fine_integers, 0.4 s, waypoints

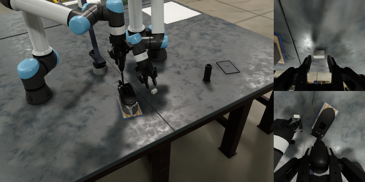R 338 13 253, 1 -1 -100, 25 -97 1, 35. L 373 175 51, 47 8 -88, -17 98 0, 45. Camera 1306 -400 865, -70 36 -62, 49 87 -5
33799,1337,25308,31066,4027,97,3545,37266,17473,5150,-2321,26329,553,4455

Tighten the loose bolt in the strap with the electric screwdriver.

33808,1520,24792,31066,4029,97,0,37259,17456,5174,-2326,26327,554,4455
